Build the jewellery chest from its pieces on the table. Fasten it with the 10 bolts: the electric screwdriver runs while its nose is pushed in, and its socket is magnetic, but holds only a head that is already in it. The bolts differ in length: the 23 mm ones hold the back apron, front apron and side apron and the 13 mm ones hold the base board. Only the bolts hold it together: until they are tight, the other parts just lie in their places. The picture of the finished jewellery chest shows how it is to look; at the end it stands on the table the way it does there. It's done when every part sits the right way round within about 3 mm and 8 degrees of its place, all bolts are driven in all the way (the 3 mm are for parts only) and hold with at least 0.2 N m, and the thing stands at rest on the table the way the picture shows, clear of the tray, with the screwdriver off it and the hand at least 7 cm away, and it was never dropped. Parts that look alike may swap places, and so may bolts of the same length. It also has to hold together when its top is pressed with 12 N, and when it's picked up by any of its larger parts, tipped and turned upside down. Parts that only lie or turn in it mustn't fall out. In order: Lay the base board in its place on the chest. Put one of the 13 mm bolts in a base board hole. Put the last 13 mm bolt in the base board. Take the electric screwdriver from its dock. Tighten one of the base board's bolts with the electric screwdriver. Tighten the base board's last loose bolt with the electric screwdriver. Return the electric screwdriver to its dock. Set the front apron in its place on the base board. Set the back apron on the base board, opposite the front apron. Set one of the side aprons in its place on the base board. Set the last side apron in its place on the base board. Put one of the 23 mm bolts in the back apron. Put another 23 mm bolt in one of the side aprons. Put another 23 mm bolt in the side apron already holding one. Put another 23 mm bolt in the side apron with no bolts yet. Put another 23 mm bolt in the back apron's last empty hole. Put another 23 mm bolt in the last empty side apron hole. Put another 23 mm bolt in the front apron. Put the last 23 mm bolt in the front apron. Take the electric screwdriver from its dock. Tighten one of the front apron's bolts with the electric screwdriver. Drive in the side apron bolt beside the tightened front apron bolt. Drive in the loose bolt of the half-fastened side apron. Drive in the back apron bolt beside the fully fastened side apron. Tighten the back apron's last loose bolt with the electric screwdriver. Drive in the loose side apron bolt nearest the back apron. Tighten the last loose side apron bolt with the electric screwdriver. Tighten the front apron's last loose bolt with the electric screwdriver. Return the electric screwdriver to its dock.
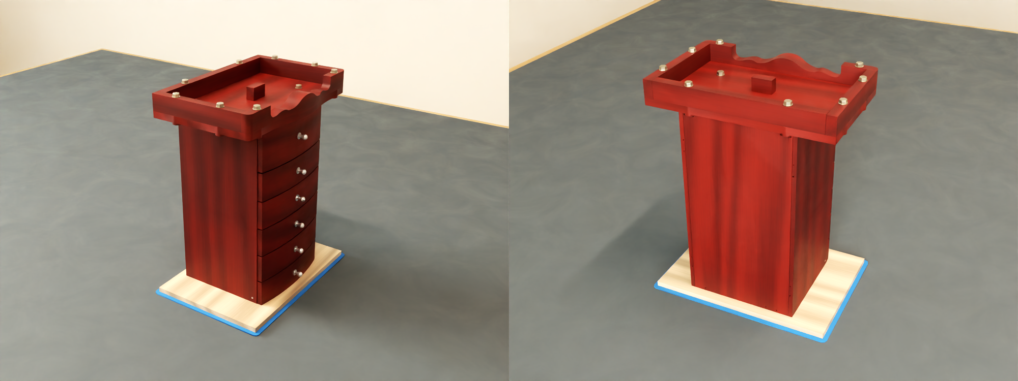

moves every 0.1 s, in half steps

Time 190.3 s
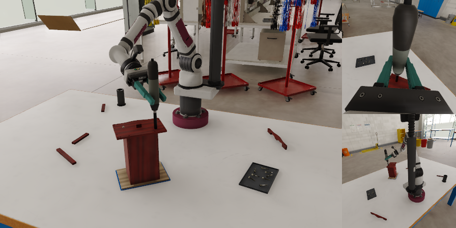C524 R487589473555540427420501440032

hold
hold
hold
R502512500
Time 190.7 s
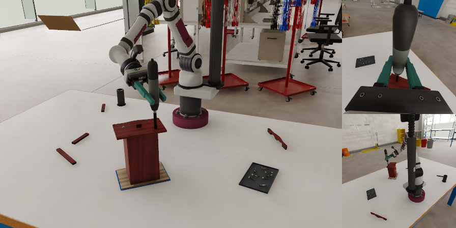C524 R487588473555540427420501440032

hold
hold
hold
R500510498
